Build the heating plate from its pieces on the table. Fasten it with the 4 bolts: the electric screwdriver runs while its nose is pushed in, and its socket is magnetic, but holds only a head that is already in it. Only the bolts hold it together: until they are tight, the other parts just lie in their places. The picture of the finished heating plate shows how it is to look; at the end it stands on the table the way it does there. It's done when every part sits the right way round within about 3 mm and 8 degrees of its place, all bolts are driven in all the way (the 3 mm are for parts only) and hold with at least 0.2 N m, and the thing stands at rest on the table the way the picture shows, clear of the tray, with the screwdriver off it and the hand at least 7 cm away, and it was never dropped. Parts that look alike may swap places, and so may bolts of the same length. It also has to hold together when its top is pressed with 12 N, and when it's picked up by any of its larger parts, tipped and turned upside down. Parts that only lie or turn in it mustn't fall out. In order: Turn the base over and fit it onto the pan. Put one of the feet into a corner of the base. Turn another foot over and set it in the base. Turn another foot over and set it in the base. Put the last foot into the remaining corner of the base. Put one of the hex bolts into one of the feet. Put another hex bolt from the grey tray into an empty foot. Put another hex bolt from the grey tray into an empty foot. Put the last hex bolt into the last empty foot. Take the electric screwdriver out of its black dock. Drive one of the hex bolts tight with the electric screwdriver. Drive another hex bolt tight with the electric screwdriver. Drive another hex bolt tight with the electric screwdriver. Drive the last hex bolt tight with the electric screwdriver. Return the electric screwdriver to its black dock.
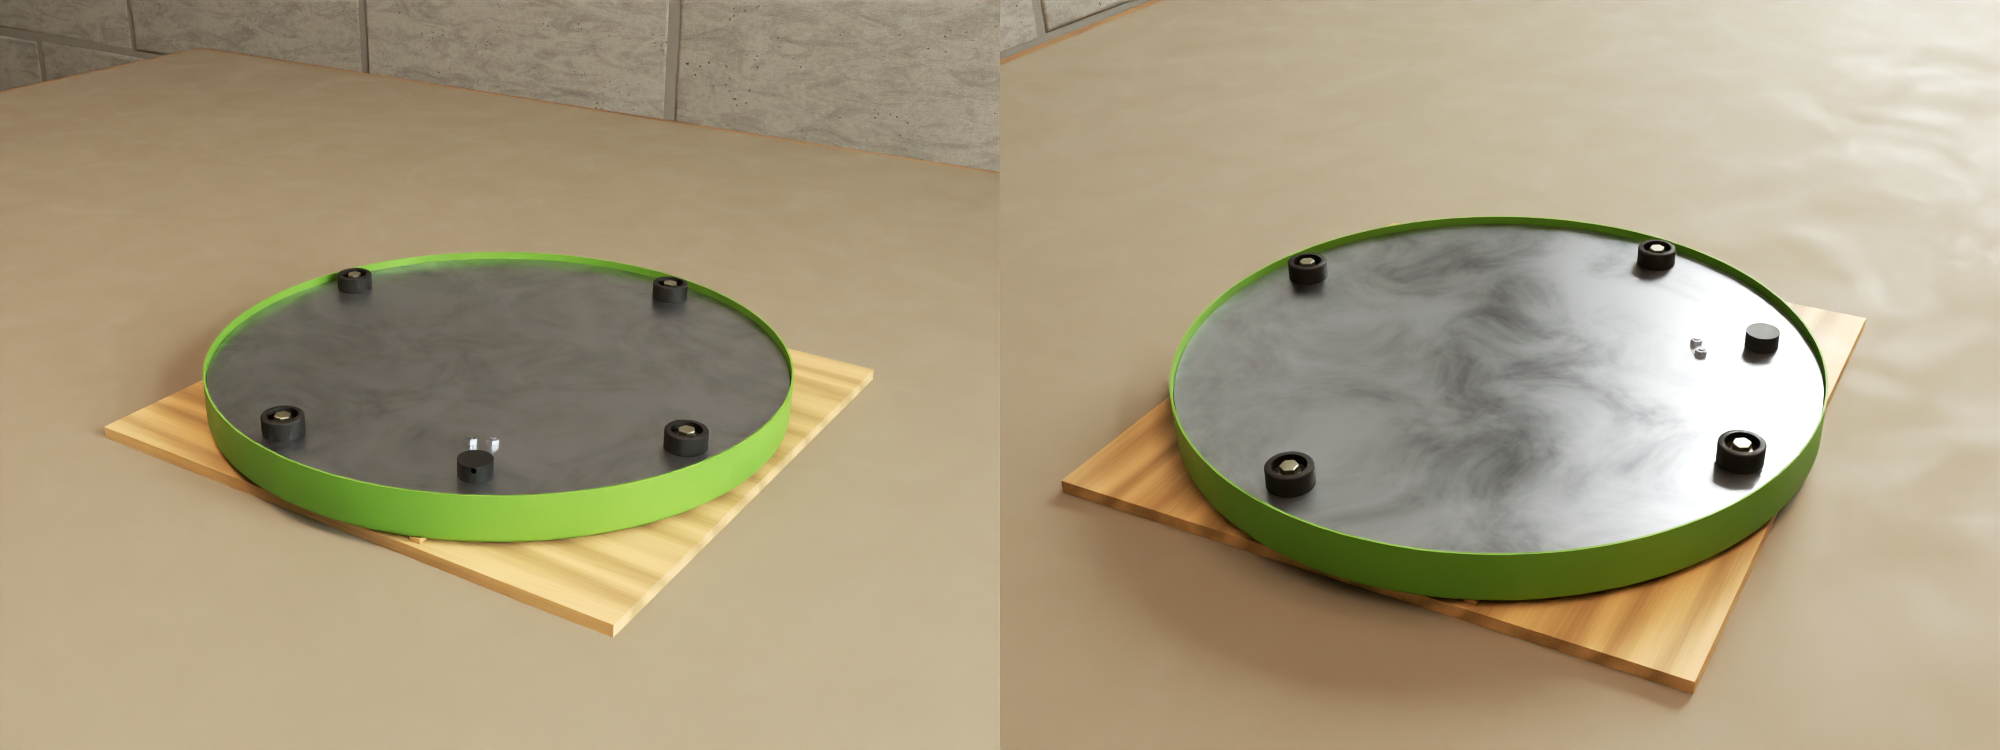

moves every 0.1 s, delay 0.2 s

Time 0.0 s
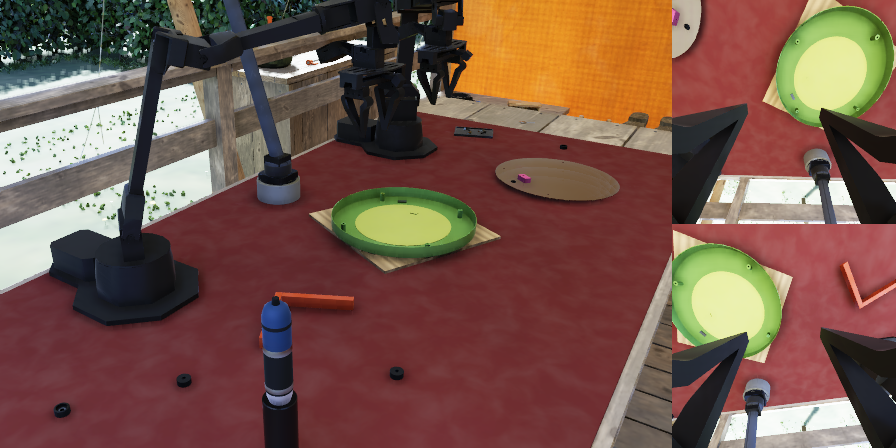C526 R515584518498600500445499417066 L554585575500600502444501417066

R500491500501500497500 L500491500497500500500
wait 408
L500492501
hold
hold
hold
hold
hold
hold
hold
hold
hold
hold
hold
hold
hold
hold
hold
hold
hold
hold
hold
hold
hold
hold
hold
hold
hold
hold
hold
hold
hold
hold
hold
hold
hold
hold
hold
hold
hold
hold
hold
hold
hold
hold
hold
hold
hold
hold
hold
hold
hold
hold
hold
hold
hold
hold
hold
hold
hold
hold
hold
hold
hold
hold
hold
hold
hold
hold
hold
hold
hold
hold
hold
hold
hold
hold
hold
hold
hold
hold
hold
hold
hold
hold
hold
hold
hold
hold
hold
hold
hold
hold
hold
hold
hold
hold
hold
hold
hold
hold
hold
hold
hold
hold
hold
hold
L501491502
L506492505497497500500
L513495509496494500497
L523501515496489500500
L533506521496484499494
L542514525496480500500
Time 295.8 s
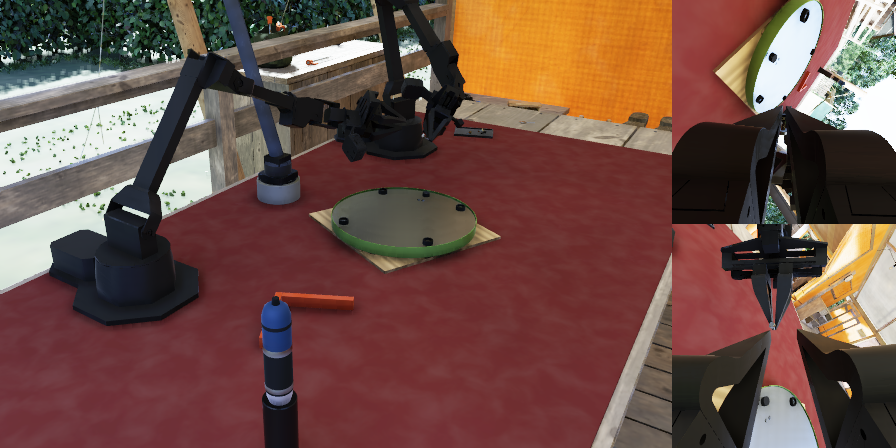C526 R542608598595523522530416456024 L552614600461538416527418450003

R511488498
L502493492497499500500
hold
hold
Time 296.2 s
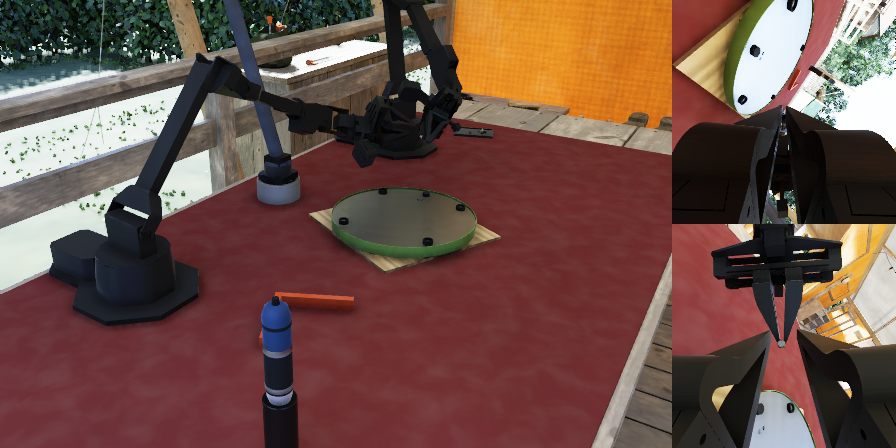C526 R545609597595522522529415456024 L551613595462534414531417453003

hold
hold
hold
L500494496
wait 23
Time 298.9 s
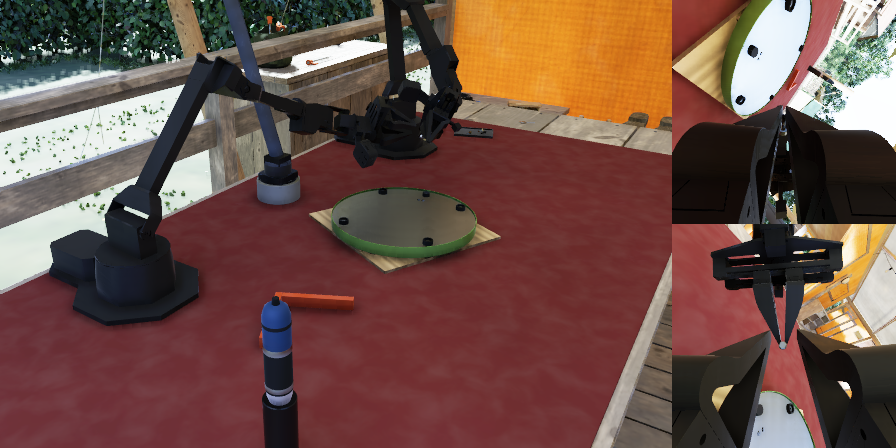C526 R545609597595521522529415456024 L551613595462533414531417454003

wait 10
R504486500
R505487500
R507488500
R510489499
R512490497
R513490497
R513490496
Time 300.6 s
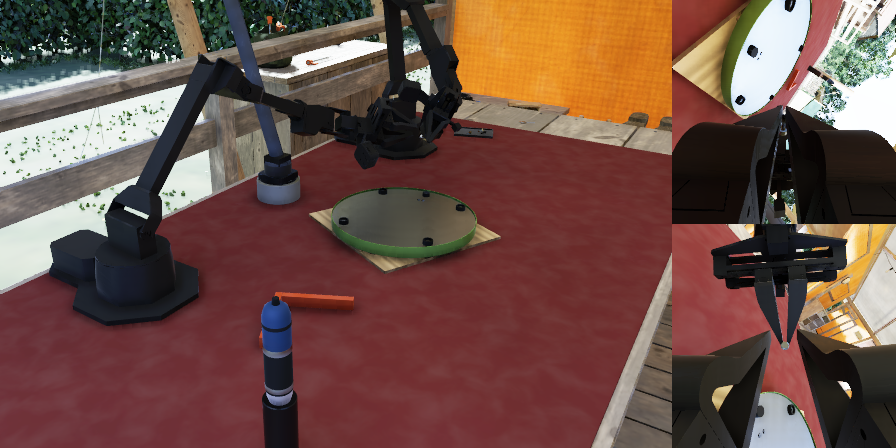C526 R547610597595522522529415457024 L551613595462533414531417454003

R511489497
R510488498
hold
R506486500
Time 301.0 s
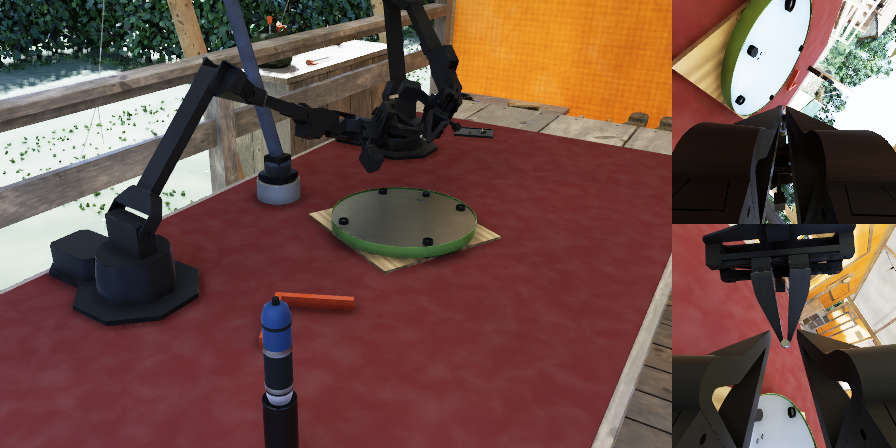C526 R549612596595522522529415456024 L551613595462533414531417454003

hold
hold
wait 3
R504484500503500498476
hold
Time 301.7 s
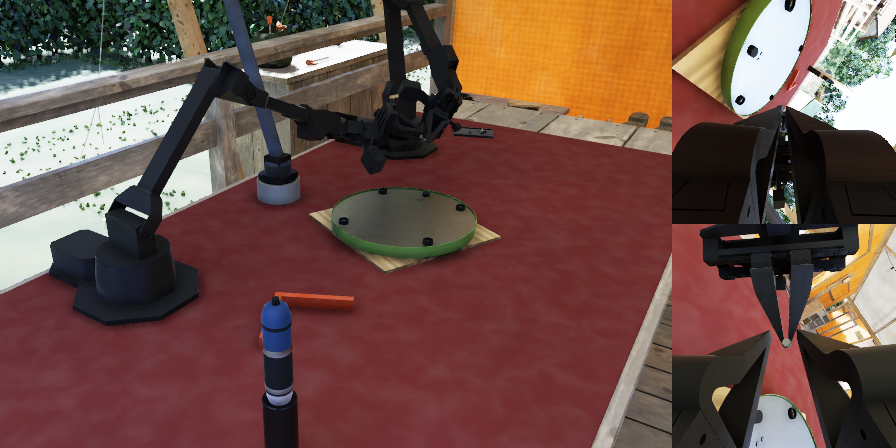C526 R550612596595522522529415457024 L551613595462533414531417454003

hold
hold
hold
hold
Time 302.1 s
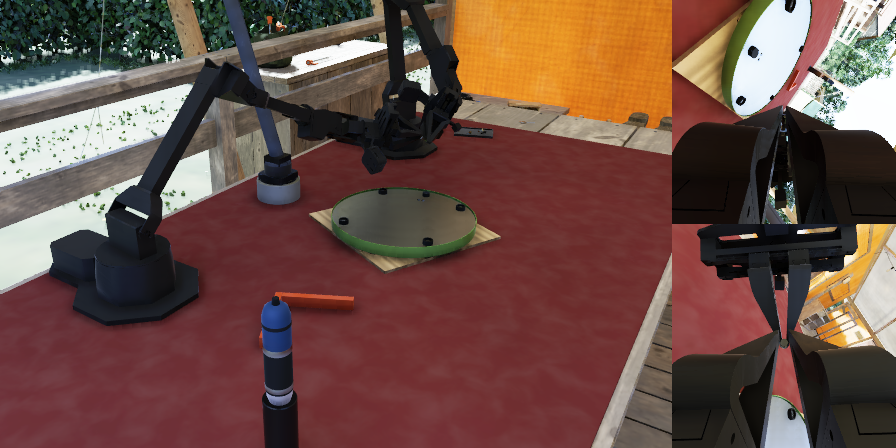C526 R550612595595522522529415456008 L551613595462534414531417454003

hold
hold
hold
hold
hold
hold
hold
hold
hold
R502485501502500498500
hold
hold
hold
hold
hold
hold
hold
hold
hold
hold
hold
hold
hold
hold
hold
hold
hold
hold
hold
hold
hold
hold
hold
hold
hold
hold
hold
hold
hold
hold
hold
hold
hold
hold
hold
hold
hold
hold
R502485501
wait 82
L500494497497501499515
L500494497497501499511
hold
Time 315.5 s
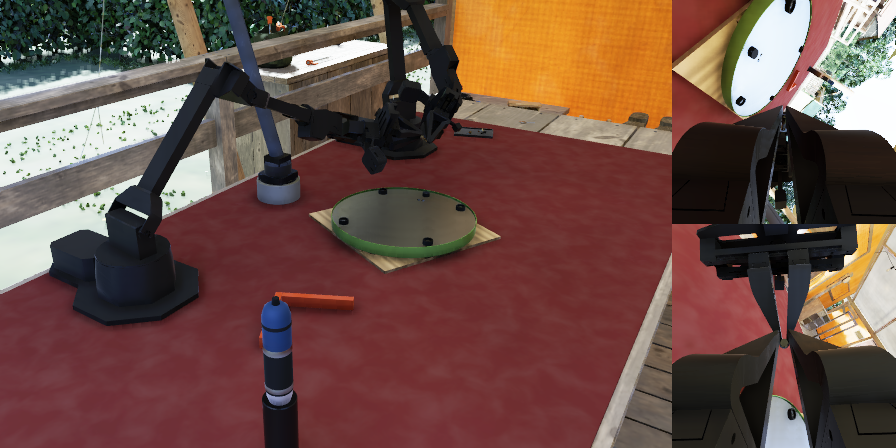C526 R550612595595522522529415456008 L552613595462534414531417454007

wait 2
R499481502 L501495500499500500500
R494474504503499497500 L502494504
R491471505 L505492510
R488468506503499497500 L508490517499499500500
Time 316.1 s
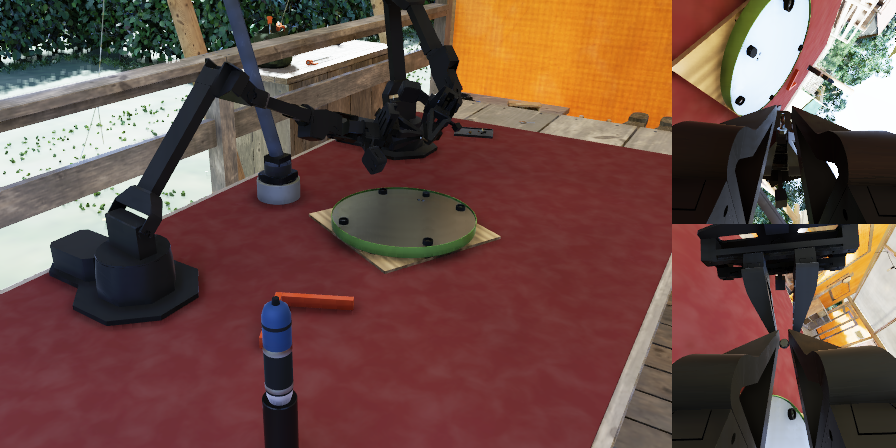C526 R550613595595522522530415456008 L551613595462534414530417454014

R490465502505501499500 L513488523499501498500
R496466495507502502500 L516488527498504495505
R504468486511504506500 L519491531498509491500
R512468479515506510500 L521496534498514488500
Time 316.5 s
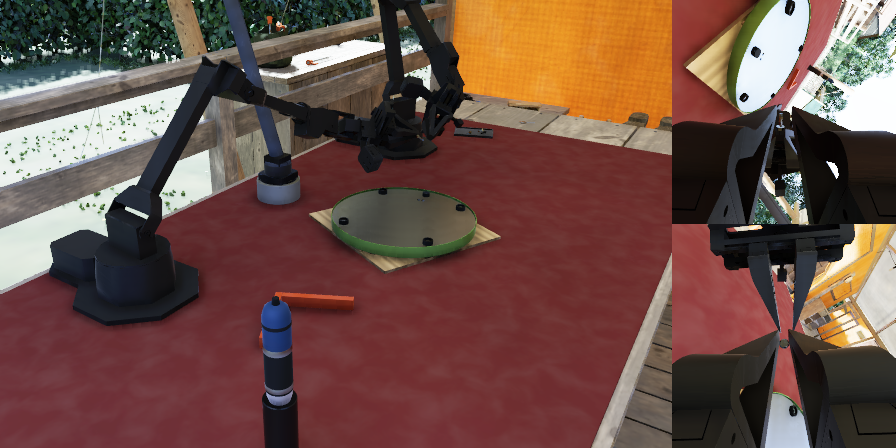C526 R547612596595524522531416456008 L554611601461534414529416454018

R518468473518507512500 L522499535498517485500
R522469469519508514500 L523501536499519484500
R522468470520508514500 L523503537499520484500
R521468471521508515500 L523504537499521483500
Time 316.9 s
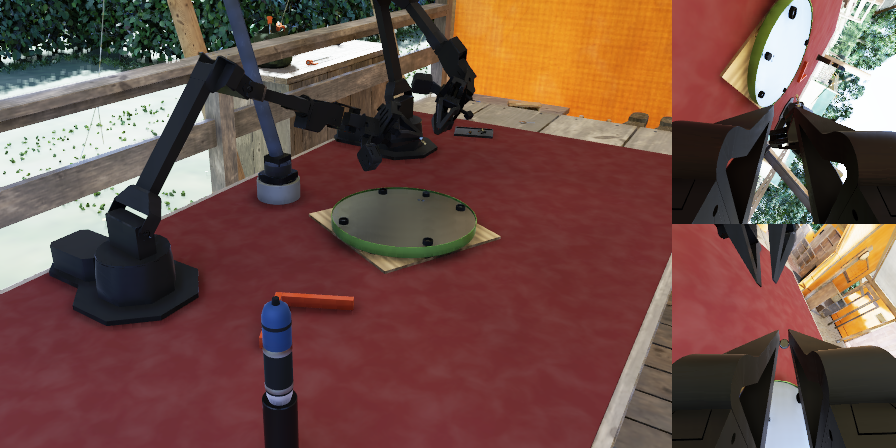C526 R550612590591536519541428444008 L560611612453539421510413451019

R520469472521508515500 L523504538499521483500
R520469472521508515500 L524504537500521483500
R521474472521508515500 L524504538500520484500
R522482472520509516500 L524504538500520484504
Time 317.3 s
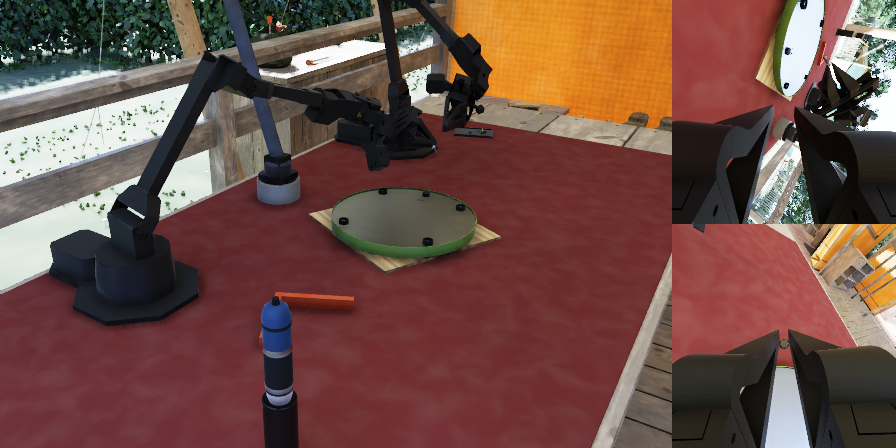C526 R556613580583552519549447431008 L566613624444548433484414452019

R522485471519509517500 L524504538499520484500
R521487471518509517500 L524504538499520484500
R520491472518508517500 L524504538500520484500
R520491472518508517500 L524503538500520484500
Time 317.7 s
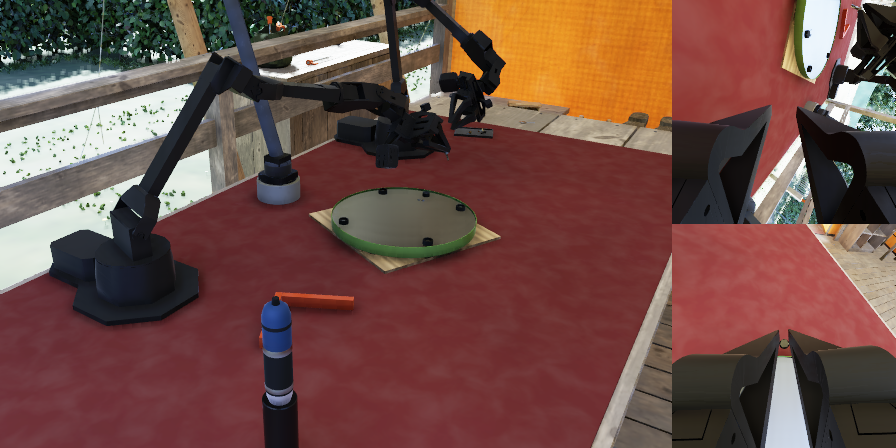C526 R562613571573565522550470419008 L573616636439557446460418459023

R519493475516507515500 L524503538500520483500
R517497477514506512500 L524503538500520483500
R512505482510504508500 L524503538500520483500
R507513487507503504500 L525503537500520484504
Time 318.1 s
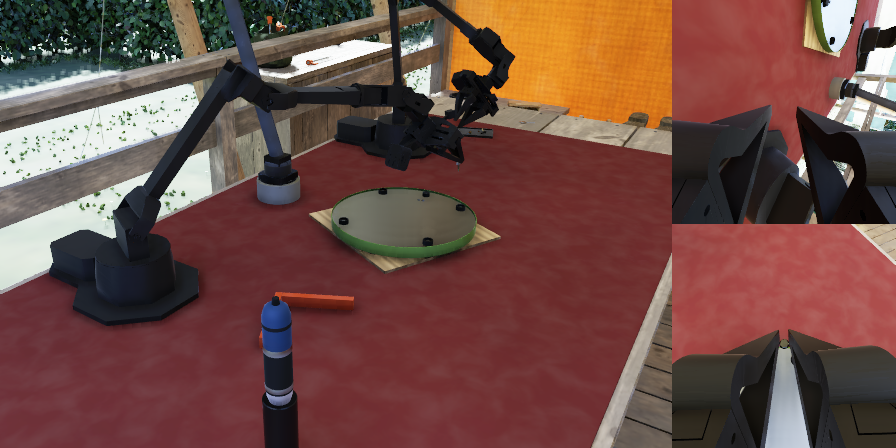C526 R567616562562574527547493412008 L579618648439568459438427471023

R504515492 L525504538500520484500
R502515495502501500500 L525504538500520484500
R502509496 L525503539500520483500
R503502496 L526502538500520482500
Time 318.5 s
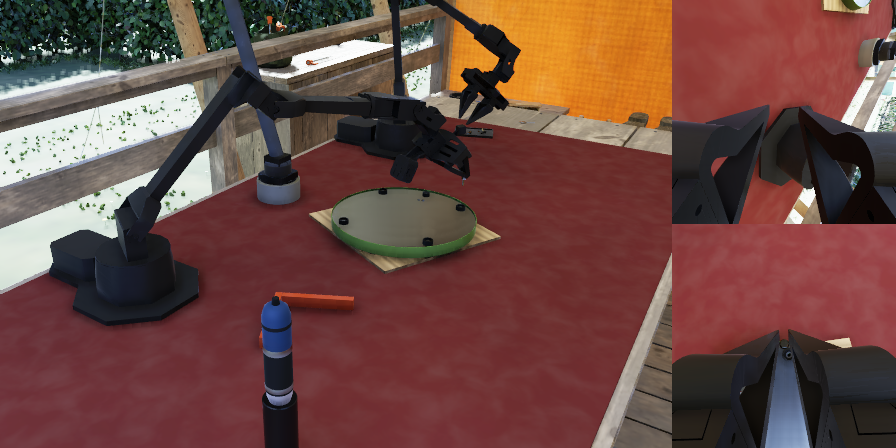C526 R568623559558576529545500411008 L585620659443577472422438488027

R504497496501500498500 L526501539501519481500
L525501538501519481500
L525500539501519481500
L525500539500520481500
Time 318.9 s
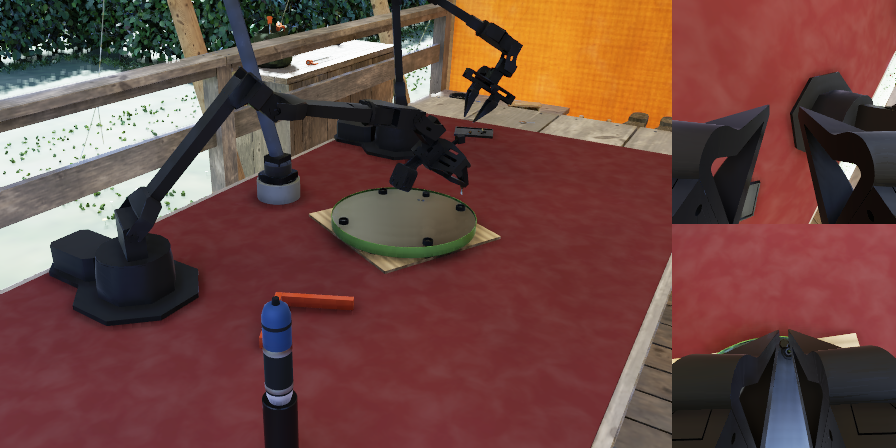C526 R568626558558576529545500411008 L592622671452586484412452507027

L526500539500520481500
L526500539501519481500
L524501539501519482500
L522502540501519483500
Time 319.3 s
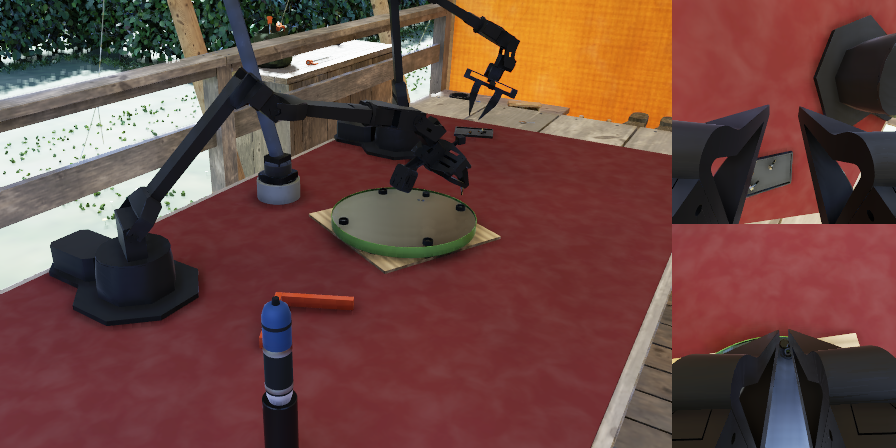C526 R568626558558576529545500411008 L598624682464593492409468528027

L521502540501520483500
L520502540501519483500
L520503539500519483500
L519505538500518484500
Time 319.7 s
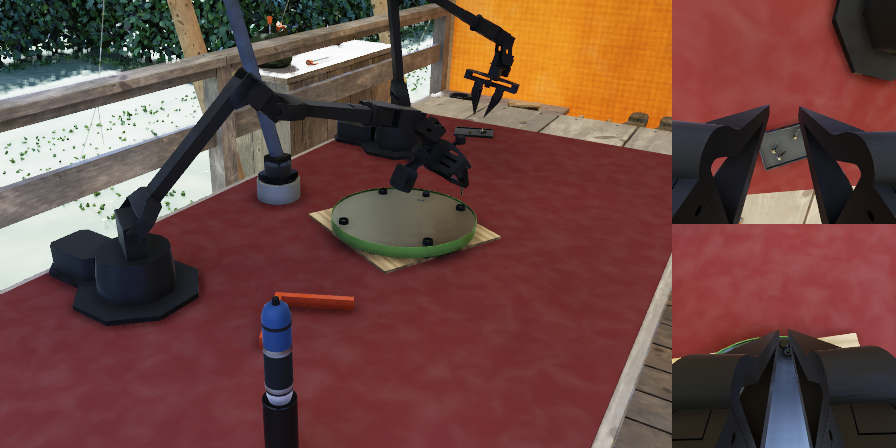C526 R568626558558576529545500411008 L604626694479598498414483548027

L517509535500516486500
L514514530500513488500
L510520523499510491500
L506524516
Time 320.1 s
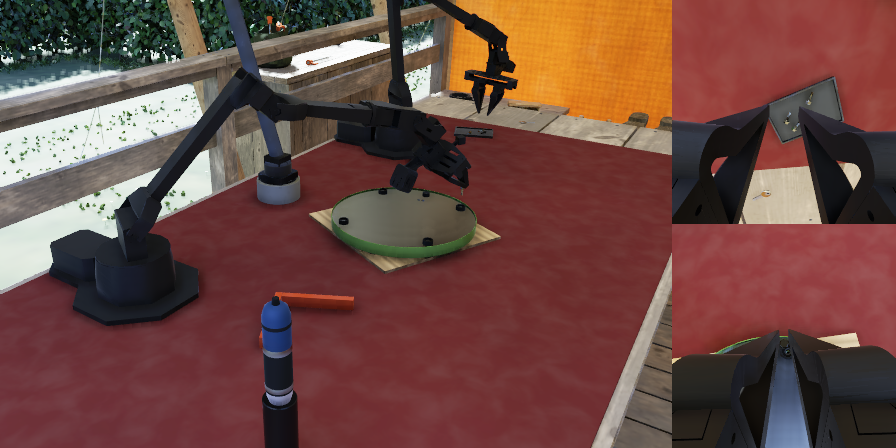C526 R568626558558576529545500411008 L610629705494600500424495564027

L502524511
L501521507500501498500
L500515505
L500510503
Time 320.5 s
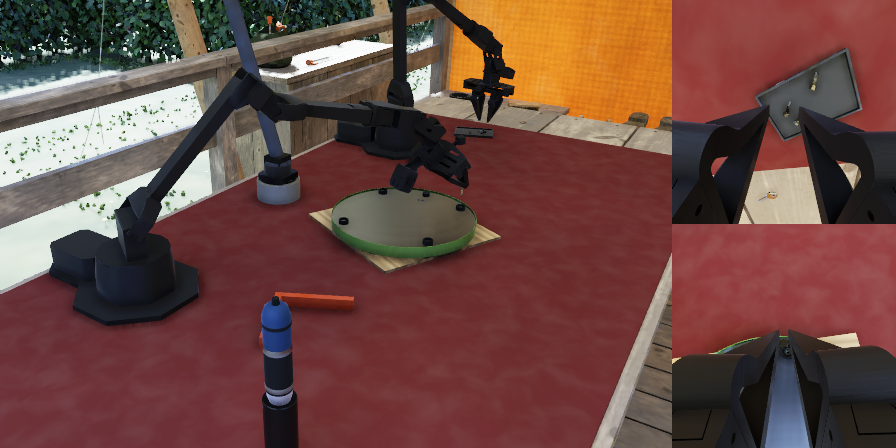C526 R568626558558576529545500411008 L611636709499600500427499568027

hold
L500502502
hold
hold
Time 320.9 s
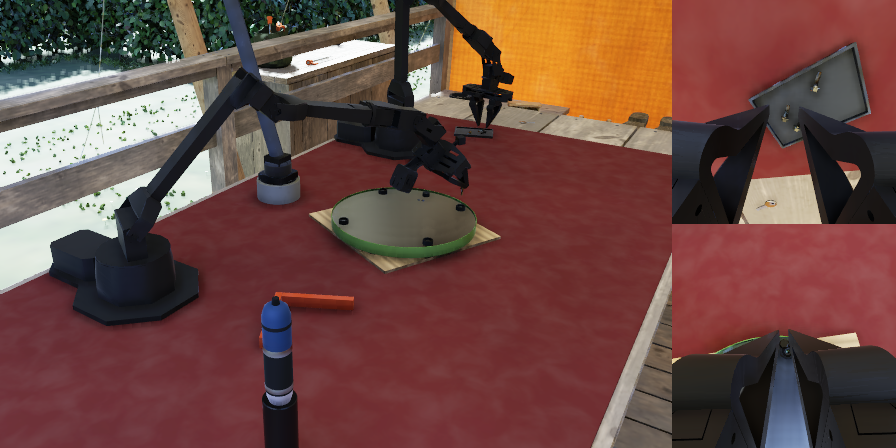C526 R568626558558576529545500411008 L611639710499600500427499569027

hold
hold
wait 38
L501499501500499499493
R504490499 L501500502
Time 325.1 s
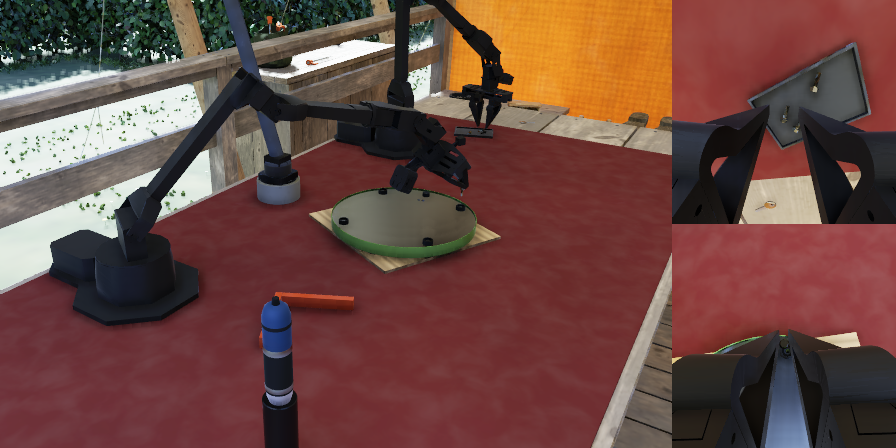C526 R568627558557576529545500411008 L611639710499600500427499569027

R504492498 L500502502
R503496498 L500506502
R503499497 L499509503
R503501497 L499510503
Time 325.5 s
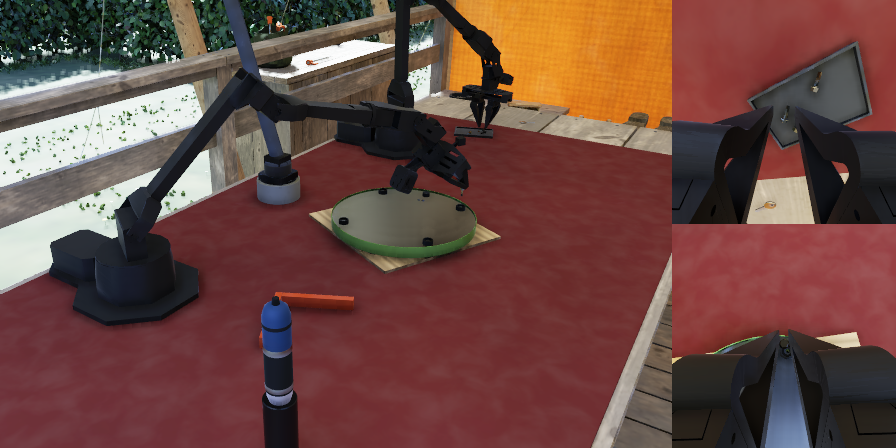C526 R568627558558576529545500411008 L611640710499600500427500568020

R503501497 L499510503
R503498497 L499509502
R503496497 L500507502
L500505502
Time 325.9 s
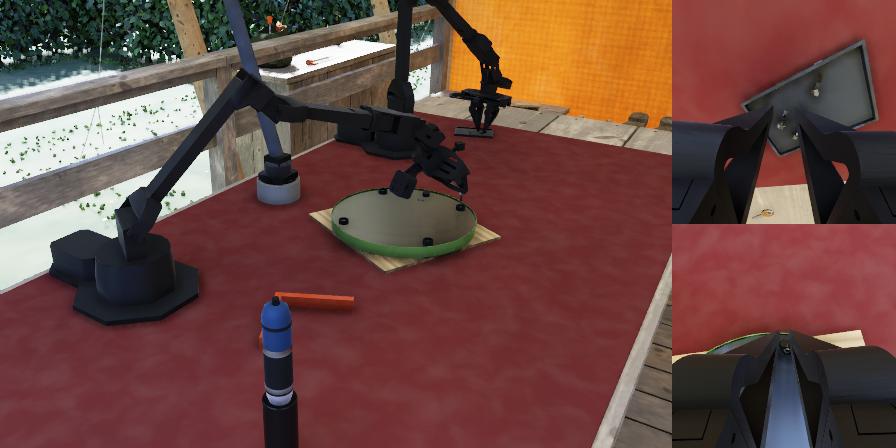C526 R568630558558576529545500411008 L610643710499600500427500568020

L500503502
hold
hold
L500499501500500500480
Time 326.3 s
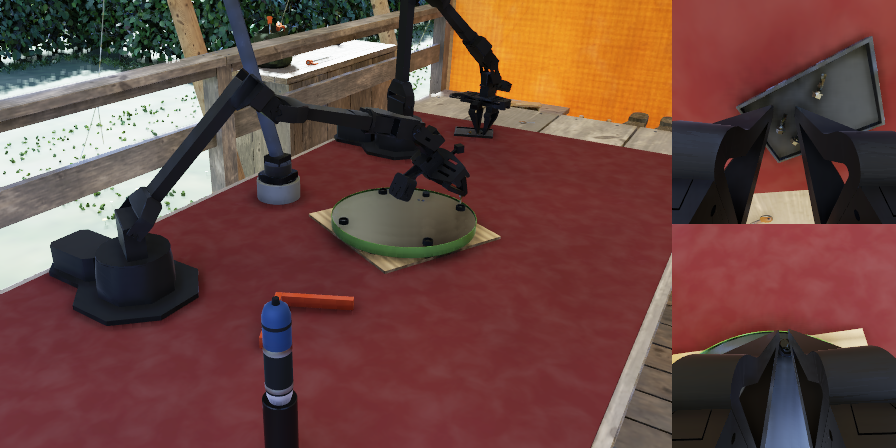C526 R567631558558576529545500411008 L610645710499600500427500568020

hold
hold
hold
hold
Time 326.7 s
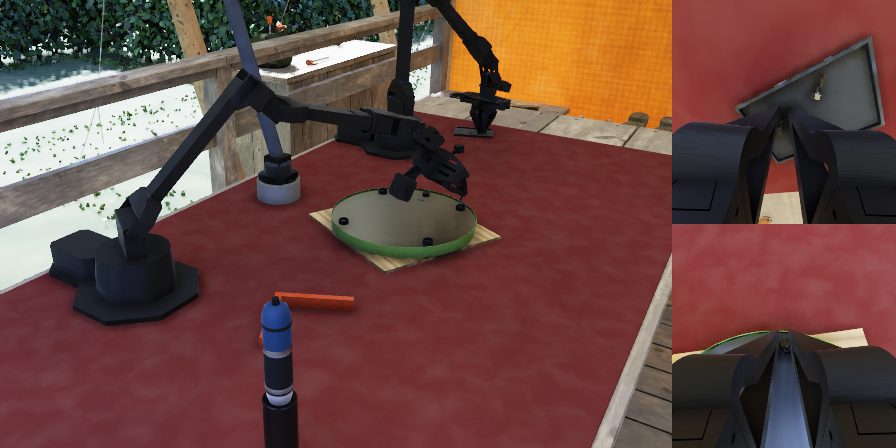C526 R567631558558576529545500411008 L610645710499600500427499568003

hold
hold
hold
hold
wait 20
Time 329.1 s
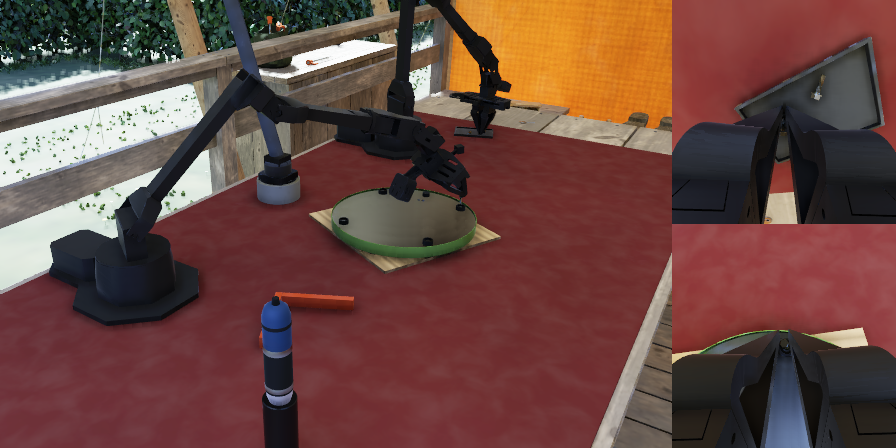C526 R567631558557576529545500411008 L610645710499600500427499568003

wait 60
R504489499
R504490499
R504491498
R504493498
R504495497
R504495497
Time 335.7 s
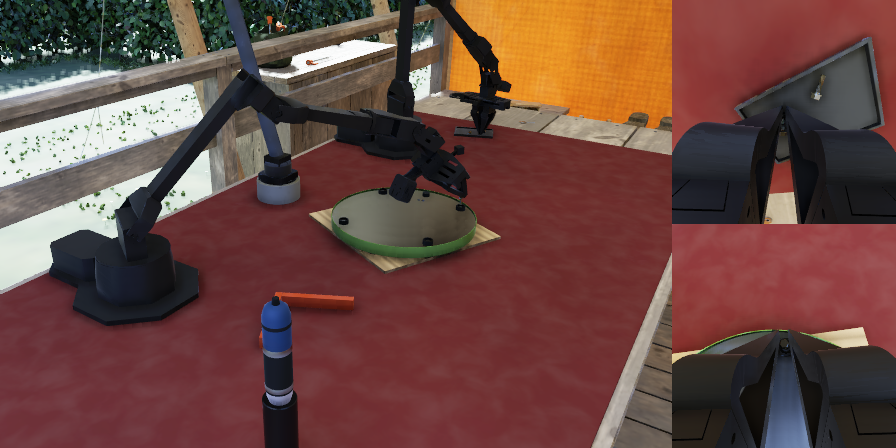C526 R567632558558576529545500411008 L610645710499600500427499568003

R504495497
R504494498
R504494498
R504494498
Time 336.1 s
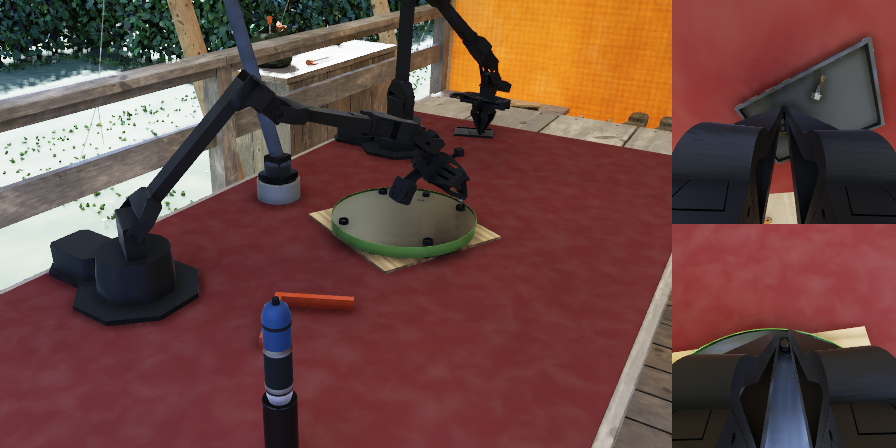C526 R568633557558576529545500411008 L610645710499600500427499568003

hold
R504493498
hold
hold
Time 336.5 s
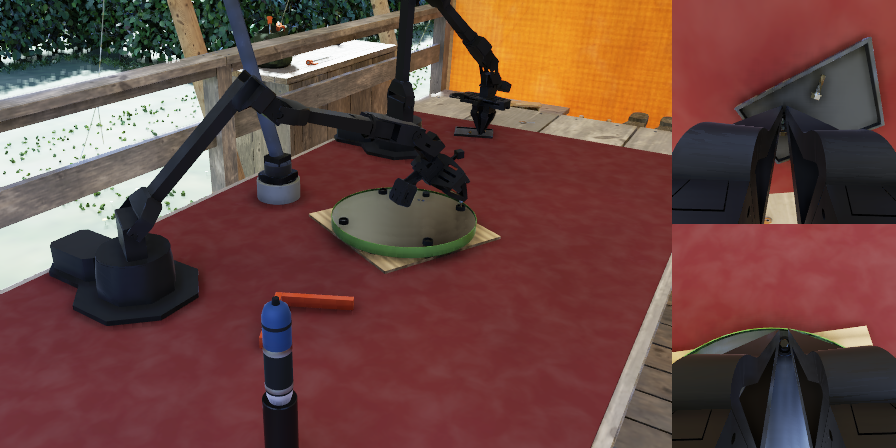C526 R568634557558576529545500411008 L610645710499600500427499568003

hold
hold
hold
hold
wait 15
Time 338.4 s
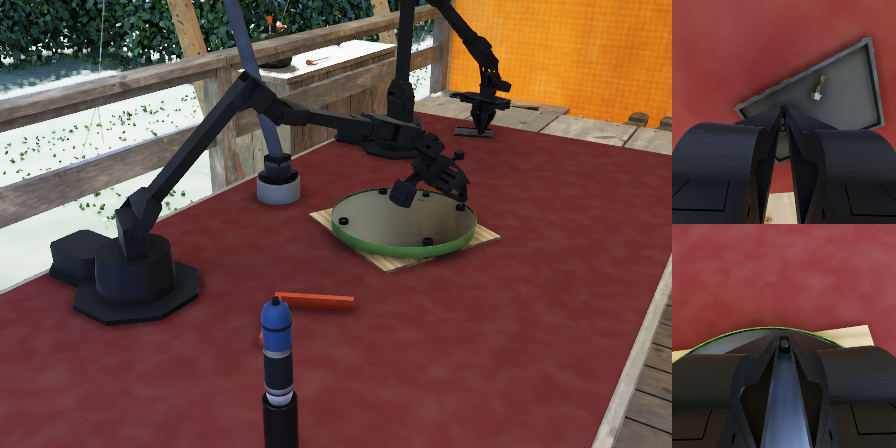C526 R568634557558576529545500411008 L610645710499600500427499568003

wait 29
R504490499
hold
R504491499
R504493499
hold
R503493498
R503493498
hold
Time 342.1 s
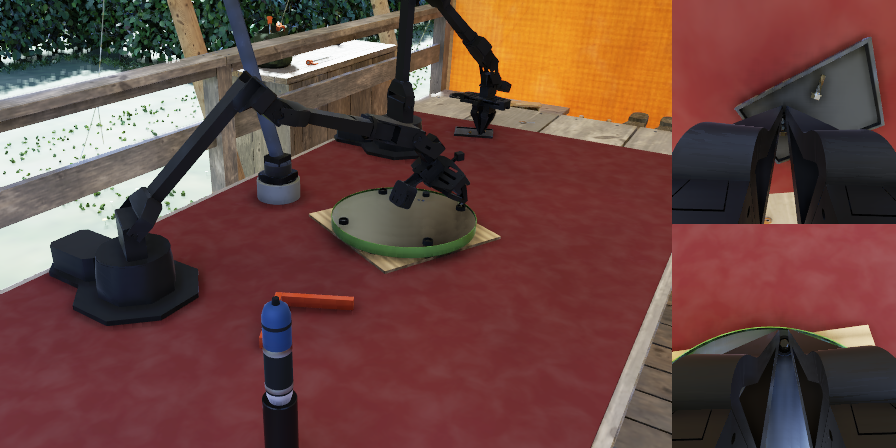C526 R568635557558576529545500411008 L610645710499600500427499568003

hold
hold
hold
hold
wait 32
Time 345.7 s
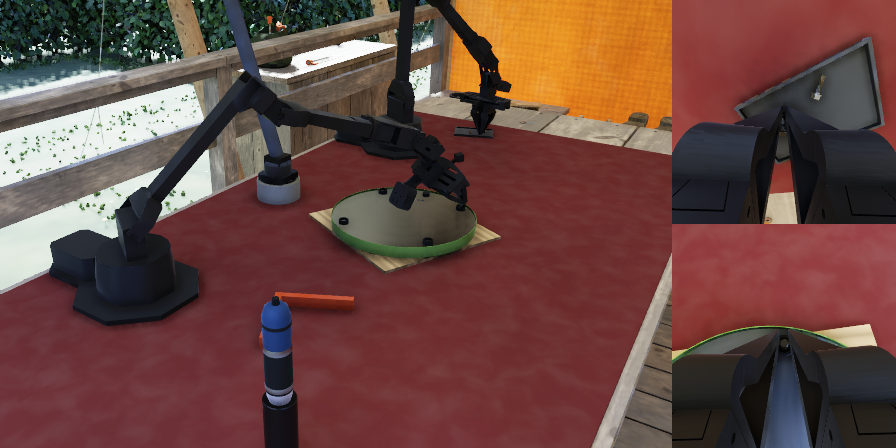C526 R568635557558576529545500411008 L610645710499600500427499568003

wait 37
R503491498501500498514
R503491498501500498510
R503491498
hold
R504482498501501497500 L502495501501500499500
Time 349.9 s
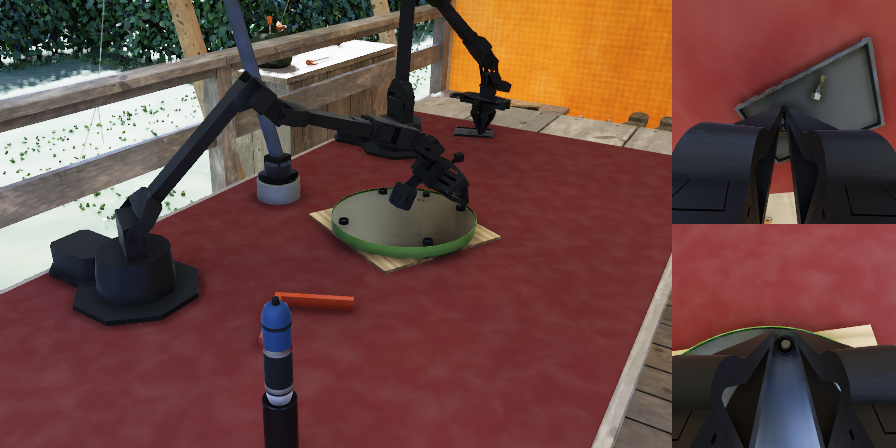C526 R568635557558576530546500411018 L610645710499600500427499568003

R506468499502500495500 L505489503501500497500
R506456501502500494500 L506482502
R504448505 L507473501
R502441507501501492500 L507467497502499497500
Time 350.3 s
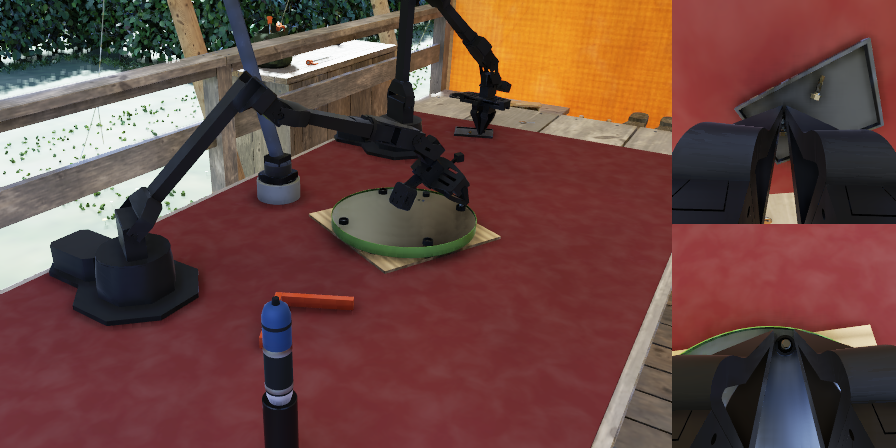C526 R568635557558576530546500411018 L610644710498600499427499568003

R498438507498501491500 L505463489502496498500
R493439509494502488504 L500464476502492500500
R490439511490502485500 L494467462502488503500
R487440511487503482500 L488471450501485505500
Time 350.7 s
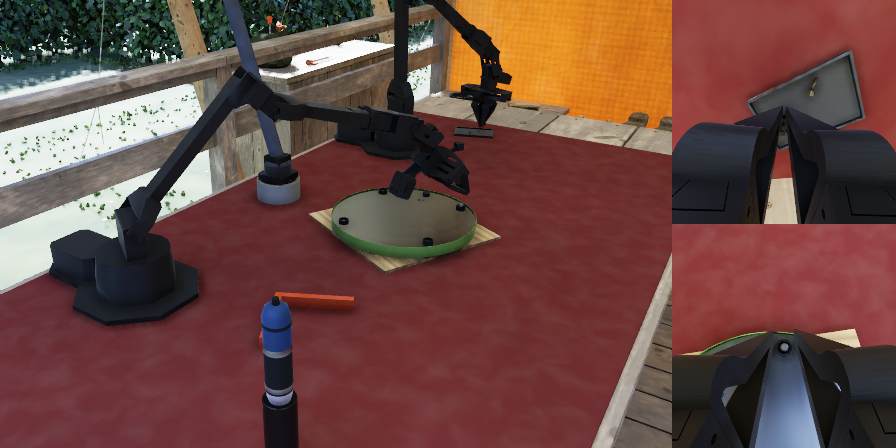C526 R567626557561575526543495410022 L609636707498600500424498564003

R486440511484503481500 L485474442501483507500
R486439509483504480500 L483475437500482507500
R486438508483504479500 L484474435500481507500
R486438507483504479500 L485473434500480506500
